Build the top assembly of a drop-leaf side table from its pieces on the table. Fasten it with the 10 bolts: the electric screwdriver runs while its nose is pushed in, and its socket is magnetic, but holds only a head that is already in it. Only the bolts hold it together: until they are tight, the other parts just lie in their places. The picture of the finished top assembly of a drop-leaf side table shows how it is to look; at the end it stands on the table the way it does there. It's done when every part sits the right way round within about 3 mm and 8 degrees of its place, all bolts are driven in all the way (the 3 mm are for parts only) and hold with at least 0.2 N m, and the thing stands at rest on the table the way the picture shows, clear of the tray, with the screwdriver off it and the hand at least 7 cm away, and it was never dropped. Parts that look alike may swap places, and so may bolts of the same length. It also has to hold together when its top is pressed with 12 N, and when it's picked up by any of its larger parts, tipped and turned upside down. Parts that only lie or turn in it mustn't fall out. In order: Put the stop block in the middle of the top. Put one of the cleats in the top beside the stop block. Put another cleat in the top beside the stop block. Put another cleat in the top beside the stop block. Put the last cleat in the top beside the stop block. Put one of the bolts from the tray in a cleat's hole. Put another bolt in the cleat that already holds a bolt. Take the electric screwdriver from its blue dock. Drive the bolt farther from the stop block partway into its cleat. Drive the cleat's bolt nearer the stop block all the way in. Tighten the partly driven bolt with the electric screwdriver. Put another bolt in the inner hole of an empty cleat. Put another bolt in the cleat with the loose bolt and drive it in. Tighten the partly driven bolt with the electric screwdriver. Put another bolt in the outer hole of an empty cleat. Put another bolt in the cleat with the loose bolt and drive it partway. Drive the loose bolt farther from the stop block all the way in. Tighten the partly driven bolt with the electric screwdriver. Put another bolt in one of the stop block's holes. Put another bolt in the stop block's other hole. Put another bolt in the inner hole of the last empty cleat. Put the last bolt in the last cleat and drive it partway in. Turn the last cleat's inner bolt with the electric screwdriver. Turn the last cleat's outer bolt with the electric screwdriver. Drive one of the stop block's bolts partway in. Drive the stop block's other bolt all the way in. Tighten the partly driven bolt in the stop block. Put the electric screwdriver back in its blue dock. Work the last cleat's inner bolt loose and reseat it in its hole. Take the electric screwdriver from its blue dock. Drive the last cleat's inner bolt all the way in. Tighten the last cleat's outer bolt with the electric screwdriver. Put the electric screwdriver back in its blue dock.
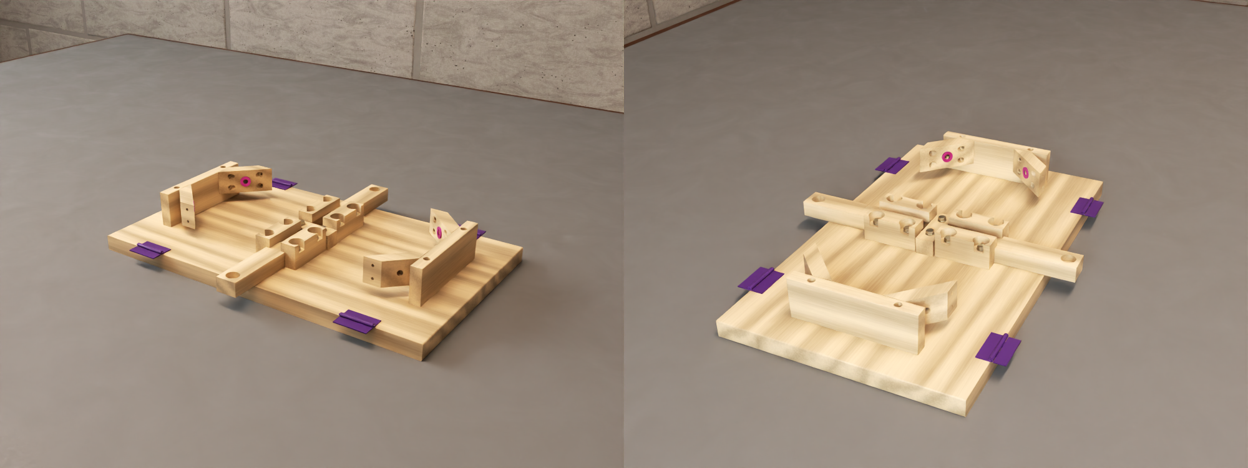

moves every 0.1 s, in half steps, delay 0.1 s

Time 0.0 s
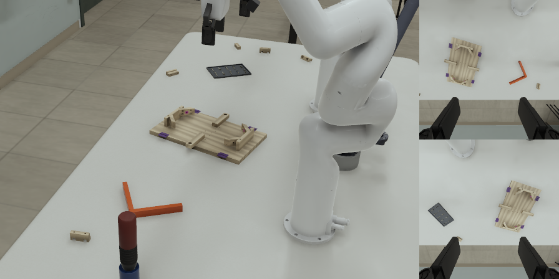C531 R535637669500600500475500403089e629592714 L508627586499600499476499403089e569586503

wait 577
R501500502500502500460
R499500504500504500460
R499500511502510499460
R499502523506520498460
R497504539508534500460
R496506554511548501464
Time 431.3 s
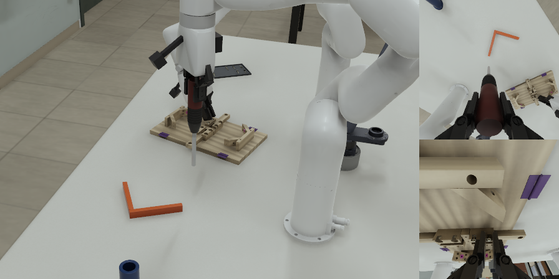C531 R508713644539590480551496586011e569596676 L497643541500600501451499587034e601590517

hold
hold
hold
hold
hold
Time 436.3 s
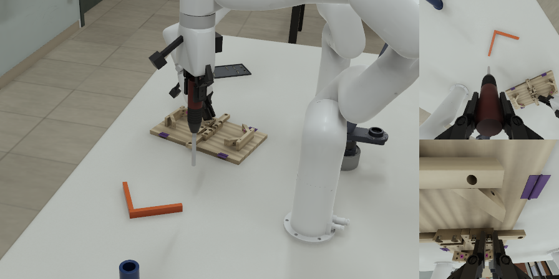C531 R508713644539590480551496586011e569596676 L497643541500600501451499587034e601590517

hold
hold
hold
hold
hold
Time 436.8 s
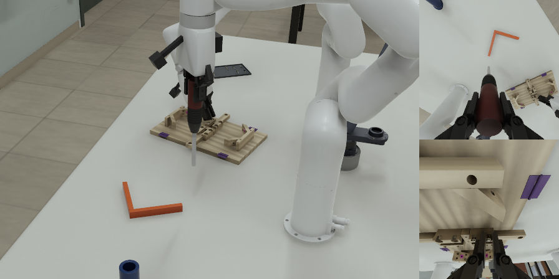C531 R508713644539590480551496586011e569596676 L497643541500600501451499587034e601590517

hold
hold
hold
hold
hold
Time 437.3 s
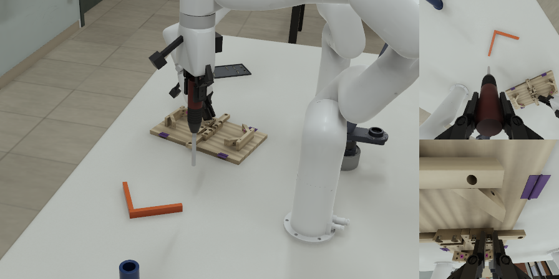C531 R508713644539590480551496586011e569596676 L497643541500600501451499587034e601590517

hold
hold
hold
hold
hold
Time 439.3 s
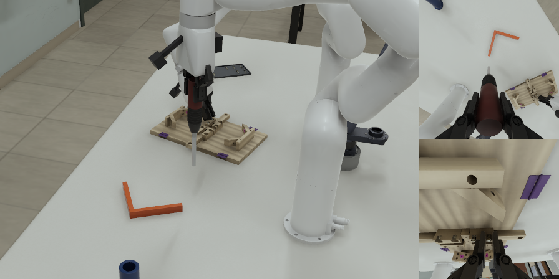C531 R508713644539590480551496586011e569596676 L497643541500600501451499587034e601590517

hold
hold
hold
R500498500
R498494501
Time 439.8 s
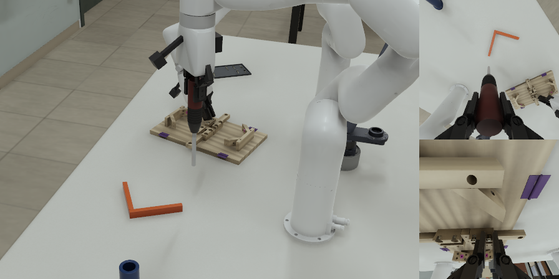C531 R508713644539590480551496586011e569596676 L497643541500600501451499587034e601590517

R498484501
R498472501
R500466500503502501500
R505472494508502504500 L501498504
R510480486516504510500 L502494512
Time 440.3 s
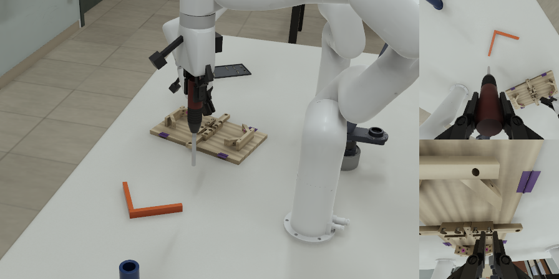C531 R508707644539590481552496585011e573593677 L497643541500600501451499587034e601590517

R517486474527510519500 L503490530
R521486468536514528500 L505484551
R529486459544516534500 L508484573
R529488457548520539500 L509484589
R530490457547520544500 L508486600
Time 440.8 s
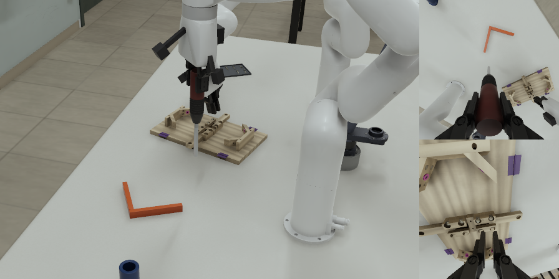C531 R513703637517598506564484576011e586588673 L498641554500600501451499587034e598589518

R531494459546520546500 L510486606
R530496457547520548500 L510490606
R530500455545518549500 L510492606
R527502458541516550500 L508498606
R523504459536514547500 L508502613
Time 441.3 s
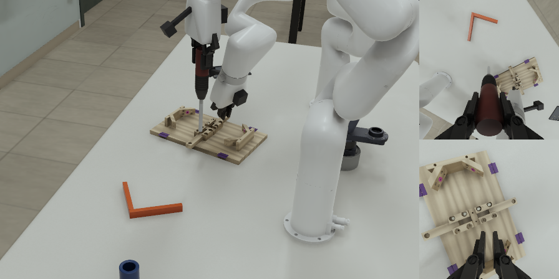C531 R520702626483588543582488556011e589589664 L501638581500600501451499587034e588585523

R518510471529510539500 L509508610
R510516484519508528500 L509512608
R503526497511504515500 L509516608
R496530508506502506500 L510520604
R495536510 L513524607
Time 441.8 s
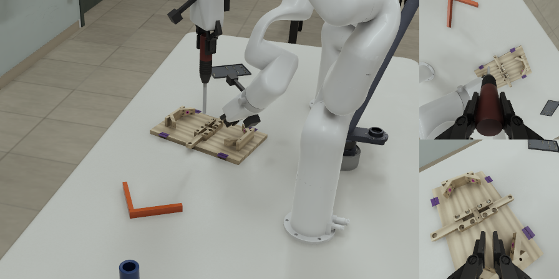C531 R523707622467572561587500548011e586594654 L504642612500600501451499587034e572583530

R496530508 L511526601
R496520508 L509526596
R499510504 L510528585
R500506500 L510528564
R499506503 L506530540
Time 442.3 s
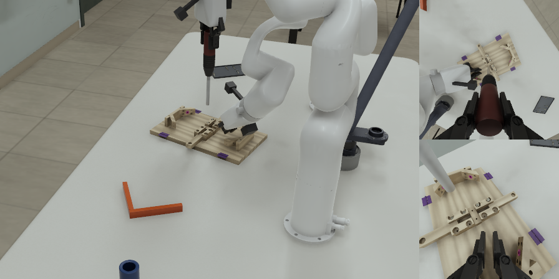C531 R522711623466572561587500549011e584595652 L507650635500600501451499587034e555586540

R499510503501500502500 L502534520503500501500
R499514504 L500538508
R501516502 L500536500
R499514503 L499528498
R499512503 L499518498
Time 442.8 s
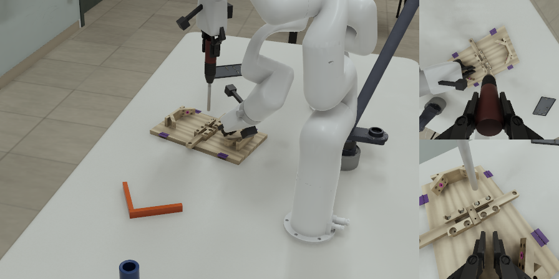C531 R522714623466571561587500549011e583596651 L507658638500600502451498587034e553587541

R499508503 L499508498
R499504503
R500504500 L500498500
R501506502
hold
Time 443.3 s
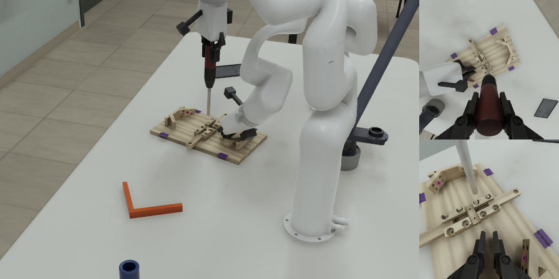C531 R522716624466571561587500549012e582597651 L507660638500600502451498587034e553587541

R501508502
R501510504
hold
hold
hold
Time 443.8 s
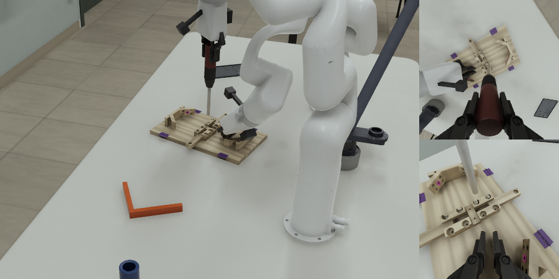C531 R522716624466571561587500549012e582597651 L507660638500600502451498587034e553587541

hold
hold
hold
hold
hold
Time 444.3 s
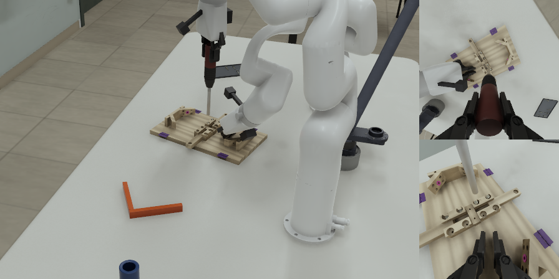C531 R522716624466571561587500549012e582597651 L507660638500600502451498587034e553587541

hold
hold
hold
hold
hold
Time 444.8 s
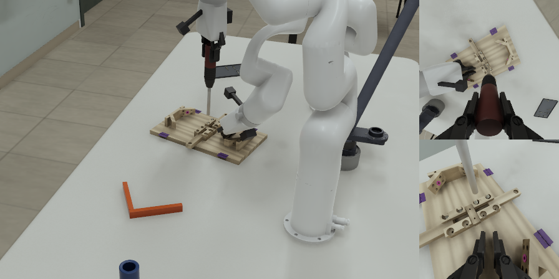C531 R522716624466571561587500549012e582597651 L507660638500600502451498587034e553587541

hold
hold
hold
hold
hold
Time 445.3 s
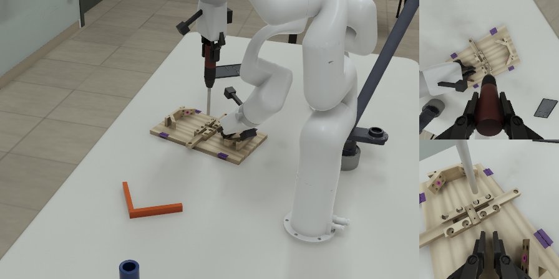C531 R522716624466571561587500549012e582597651 L507660638500600502451498587034e553587541

hold
hold
hold
hold
hold
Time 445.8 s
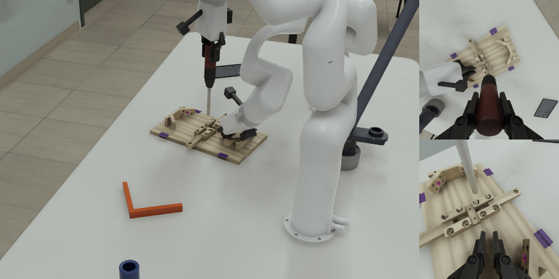C531 R522716624466571561587500549012e582597651 L507660638500600502451498587034e553587541

hold
hold
hold
L500500500
L500504500
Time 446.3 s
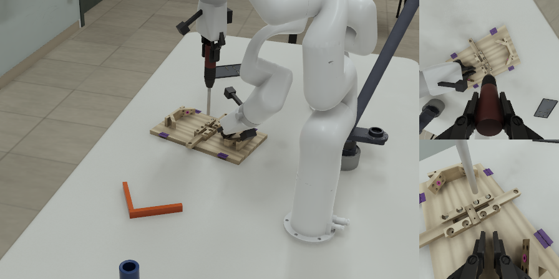C531 R522716624466571561587500549012e582597651 L507660638500600502451498587034e553587541

L499508498
L499510496
L499510496
L499510496
L499510498
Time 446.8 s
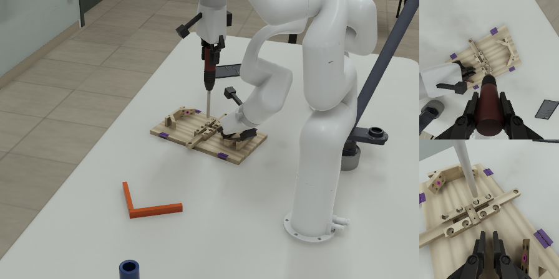C531 R522716624466571561587500549012e582597651 L507663637500600502451498587034e553587541

L499510498
L499508498
L499506498
hold
L500500500
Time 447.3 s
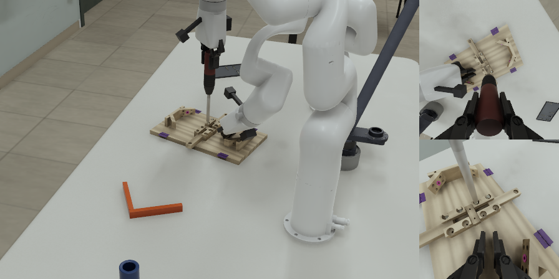C531 R522716624466571561587500549012e582597651 L507665636500600502451498587034e553587541

L500502500
hold
L500500500
L500500500
L501500497
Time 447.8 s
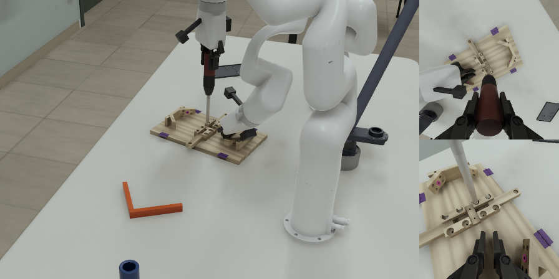C531 R522716624466571561587500549012e582597651 L507666636500600502451498587034e553587541

L502502499
hold
hold
L500502500
L500506500
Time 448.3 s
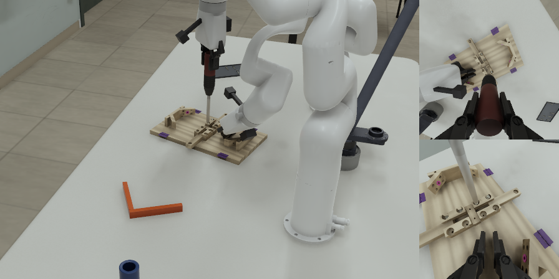C531 R522716624466571561587500549012e582597651 L507666636500600502451498587034e553587541

L499512498
L501514497
L501512497
L501510497
L502512499
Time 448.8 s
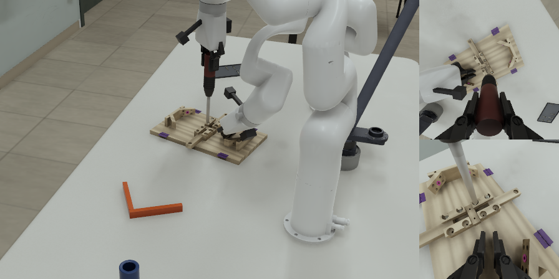C531 R522716624466571561587500549011e582597651 L507667636499600501451499587034e553587541

L501514497
hold
hold
L501512497
hold
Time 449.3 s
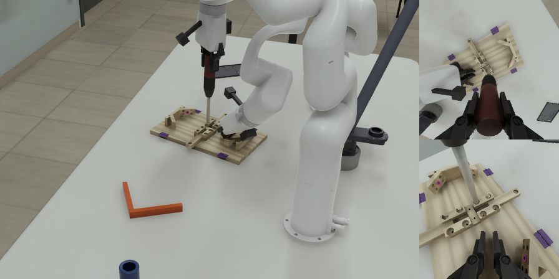C531 R522716624466571561587500549011e582597651 L507667636500600502451498587034e553587541

L499512498
hold
L499512498
hold
L501512497
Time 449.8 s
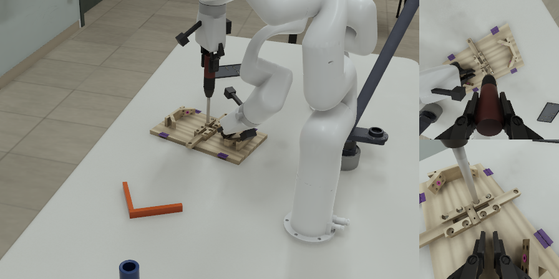C531 R522716624466571561587500549011e582597651 L507668636500600502451498587034e553587541

hold
L501512497
hold
hold
hold
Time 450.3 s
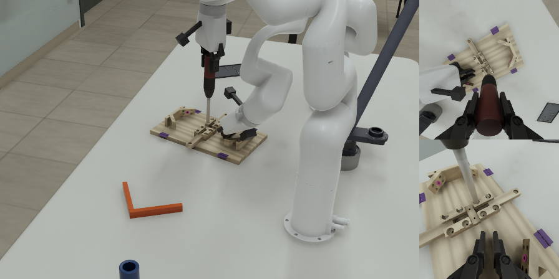C531 R522716624466571561587500549011e582597651 L507668636500600502451498587034e553587541

hold
hold
L501512497
hold
hold
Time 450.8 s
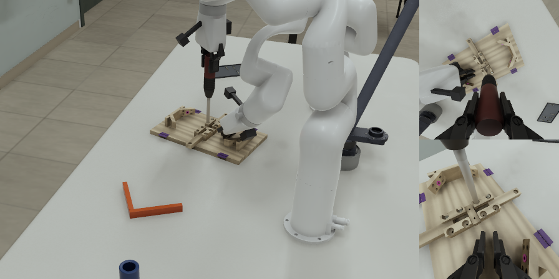C531 R522716624466571561587500549011e582597651 L507668636500600502451498587034e553587541

hold
hold
hold
L499506498
L499502498
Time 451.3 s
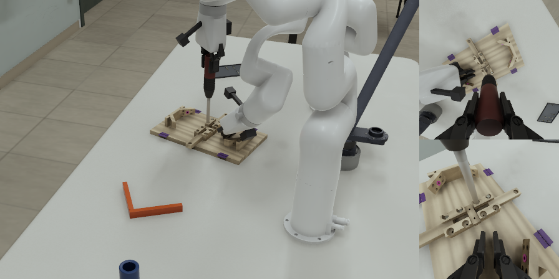C531 R522716624466571561587500549011e582597651 L507668636500600502451498587034e553587541

L498498501
L498498501
L499498503
hold
hold
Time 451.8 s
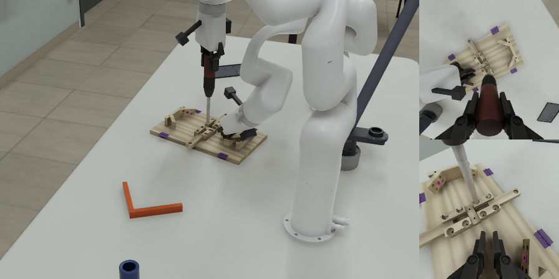C531 R522716624466571561587500549011e582597651 L507667637500600502451499587034e552587541

hold
hold
hold
hold
hold
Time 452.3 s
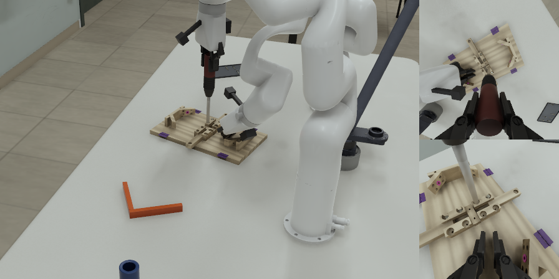C531 R522716624466571561587500549011e582597651 L507667637500600502451499587034e552587541

L498498501
L498496501
L498492501
L500490500
L499486503
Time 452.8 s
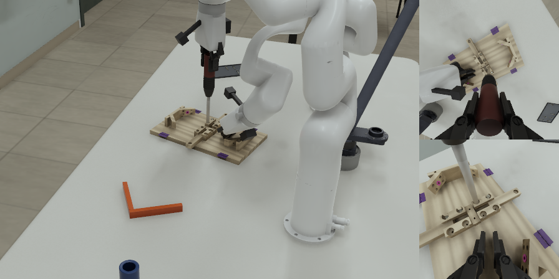C531 R522716624466571561587500549011e582597651 L507667637500600502451499587034e553587541

L499482503
L501484502
L504484505
L507480510
L515482522
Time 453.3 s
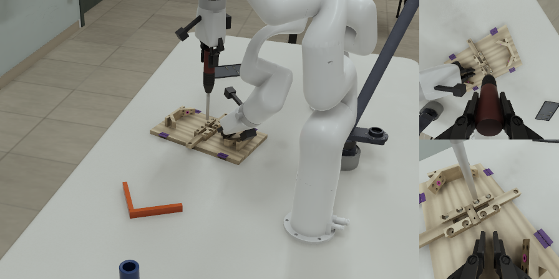C531 R522716624466571561587500549011e582597651 L507663638500600502451498587034e553587541

L520484529
L519488526
L511490515
L504494507
hold
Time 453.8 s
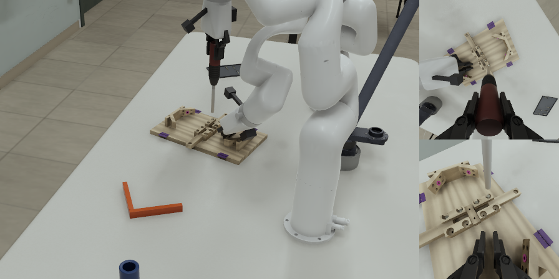C531 R522716624466571561587500549011e582597651 L511660643500600502451498587034e551588544

hold
hold
hold
hold
hold
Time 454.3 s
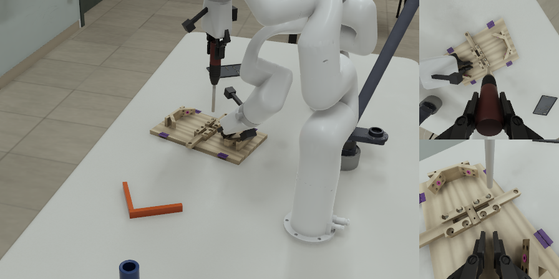C531 R522716624466571561587500549011e582597651 L511660643500600502451498587034e551588544

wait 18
L500500500
L500504500
L499508498
L497510499
L497510499
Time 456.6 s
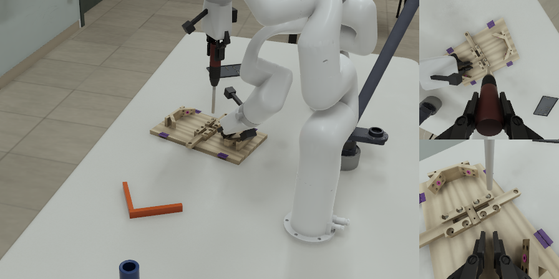C531 R522716624466571561587500549011e582597651 L511662643500600502451498587034e551588544

L497510499
L499510498
L497508499
L499506498
L499504498
